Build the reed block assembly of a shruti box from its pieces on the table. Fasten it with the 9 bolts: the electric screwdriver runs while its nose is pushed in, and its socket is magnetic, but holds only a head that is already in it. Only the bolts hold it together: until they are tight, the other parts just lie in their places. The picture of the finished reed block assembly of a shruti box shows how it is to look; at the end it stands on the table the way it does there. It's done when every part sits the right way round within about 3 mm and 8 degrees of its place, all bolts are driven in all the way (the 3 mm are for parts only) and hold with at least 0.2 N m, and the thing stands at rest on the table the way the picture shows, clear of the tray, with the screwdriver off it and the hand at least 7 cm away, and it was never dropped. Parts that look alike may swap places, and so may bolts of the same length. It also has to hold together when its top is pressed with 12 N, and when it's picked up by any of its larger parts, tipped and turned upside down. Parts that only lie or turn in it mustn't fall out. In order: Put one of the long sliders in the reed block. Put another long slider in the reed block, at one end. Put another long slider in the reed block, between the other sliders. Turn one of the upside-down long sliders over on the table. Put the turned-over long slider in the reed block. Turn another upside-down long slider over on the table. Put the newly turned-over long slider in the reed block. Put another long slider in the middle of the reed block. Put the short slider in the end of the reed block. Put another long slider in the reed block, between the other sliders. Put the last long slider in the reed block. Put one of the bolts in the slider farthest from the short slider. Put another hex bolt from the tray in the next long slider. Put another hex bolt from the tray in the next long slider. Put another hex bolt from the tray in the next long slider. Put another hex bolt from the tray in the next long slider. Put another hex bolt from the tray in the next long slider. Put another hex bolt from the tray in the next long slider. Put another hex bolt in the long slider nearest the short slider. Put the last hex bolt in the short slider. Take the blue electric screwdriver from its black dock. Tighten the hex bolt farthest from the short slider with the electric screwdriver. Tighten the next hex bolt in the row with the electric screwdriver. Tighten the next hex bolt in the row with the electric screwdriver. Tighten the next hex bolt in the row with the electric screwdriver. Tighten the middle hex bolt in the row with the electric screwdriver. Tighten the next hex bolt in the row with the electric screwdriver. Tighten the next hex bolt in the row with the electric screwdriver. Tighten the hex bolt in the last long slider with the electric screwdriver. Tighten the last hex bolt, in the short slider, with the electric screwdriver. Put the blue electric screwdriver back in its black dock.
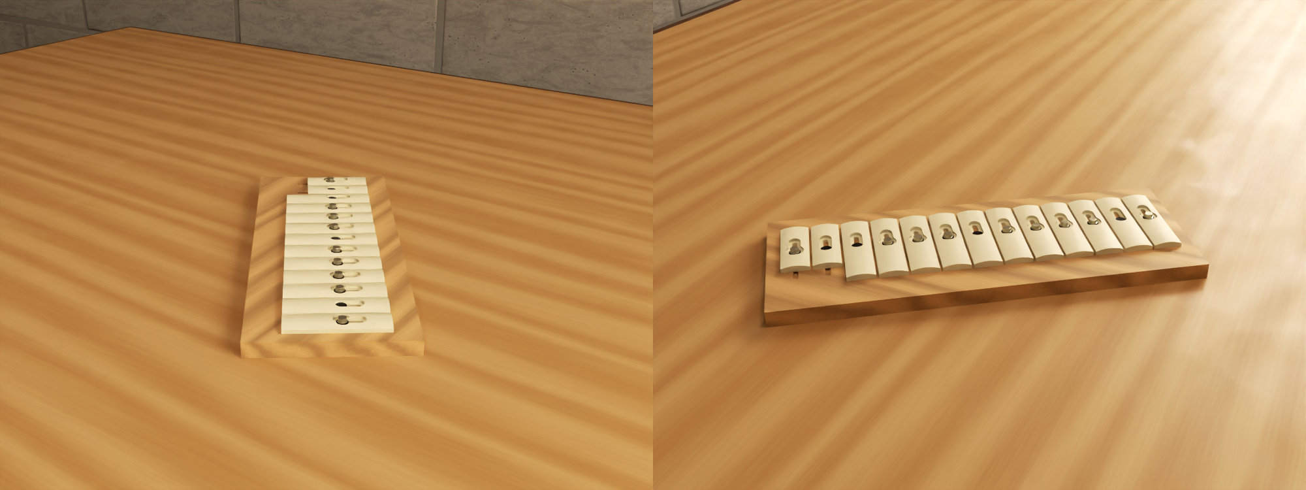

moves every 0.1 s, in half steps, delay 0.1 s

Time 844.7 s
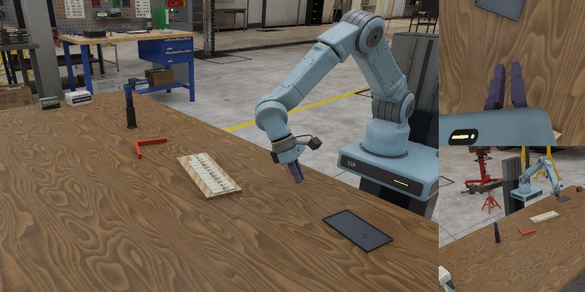C524 R559616458542587473448499415010e597520496

R533504471492534489500
R533504471491534492500
R536506471490534493500
R536508471490534493500e523488491
R535508470490536493500
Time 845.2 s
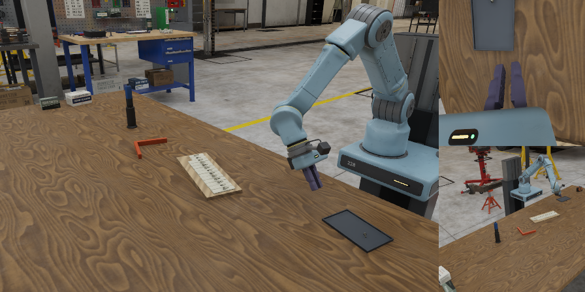C524 R568617450537580453423498437010e601516495

R535508470490534493500
R533508471488534494500
R535510470488534494500
R535510470489534496500
R535514470488534497500
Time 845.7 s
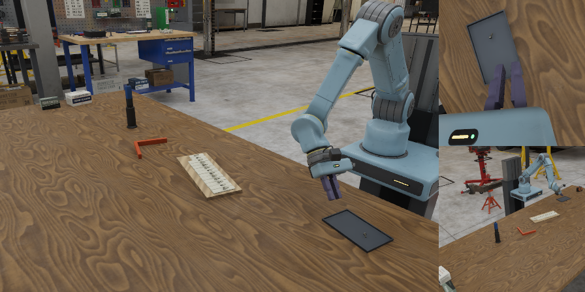C524 R578619441523572435406499466010e607514493

R535514470486534498500
R536516471486534498500
R536520471487536499500
R531524475490534500500
R526528478490528500500
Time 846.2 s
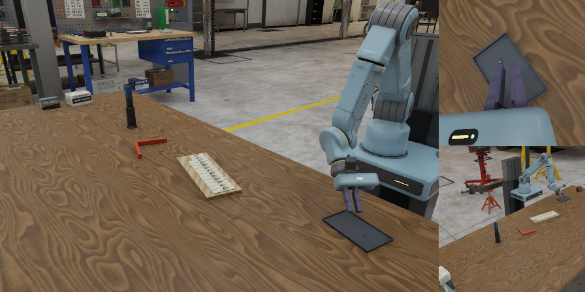C524 R588624433502563423400500498010e614515486

R520528483491520502500
R512528489496514501500
R506520495498508501500
R502510499
hold
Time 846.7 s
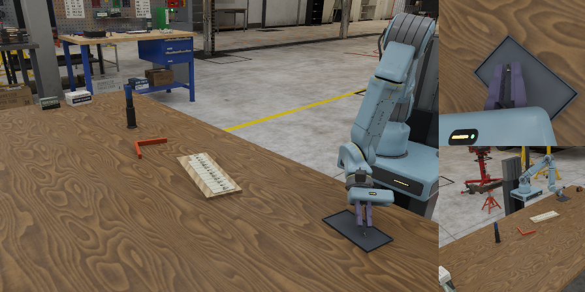C524 R592631430487559420401499516010e619522476

hold
hold
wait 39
R502504499499498498500
R505510496499496498500
R505512496
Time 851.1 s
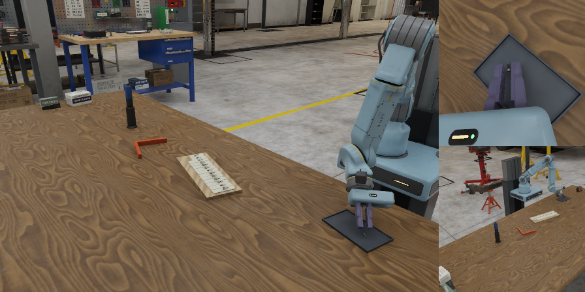C524 R593632429488558420401500515010e619523475

R505510496500496500500
R502510499
R500510500
R500508500
R500506500
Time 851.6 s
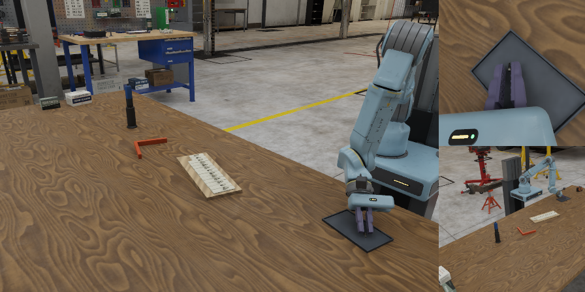C524 R593635429490558419401500513010e618525474

R500504500
R500502500500500500496
hold
hold
R500502500500500500497
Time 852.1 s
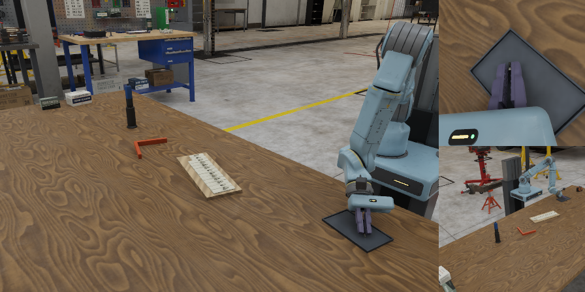C524 R593635429490558419401500513007e617526473

hold
hold
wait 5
Re511502492
hold
hold
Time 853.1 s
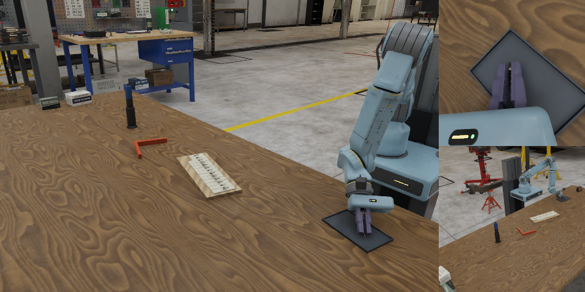C524 R593635429490558419401500513006e618526473

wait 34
R498500501
R498496501
R498490501
R495478504502500499500
R488470511504498499500
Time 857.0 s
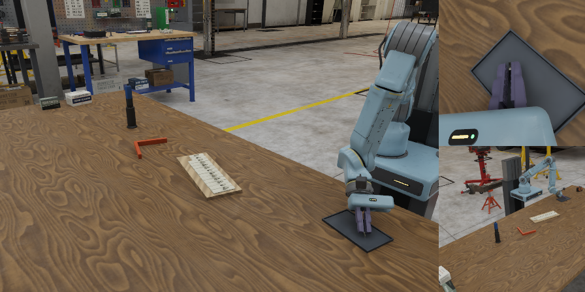C524 R593634429490558419401500513006e619526473

R471462529510496500500
R455460543516494498500
R440460557520492497500
R432466563523490498500
R427474566523490498500
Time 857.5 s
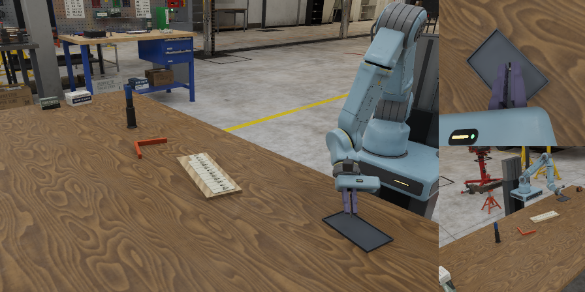C524 R584625438494567426400500508006e616514486

R425480570524490499500
R425484570524490499500
R427484569526490498500
R427488569526490498500
R429490569526490501500
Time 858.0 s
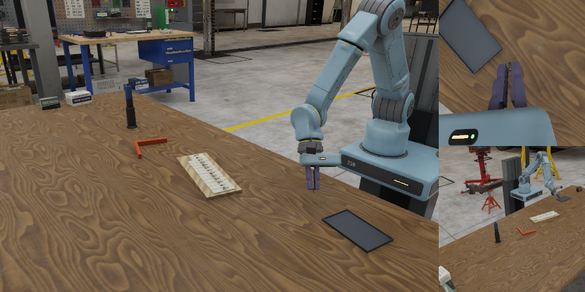C524 R564619456501582443400500499006e608509498

R429492569526490501500
R428494568526488501500
R427496569527490503500
R428498571525490504500
R429498569525490504500
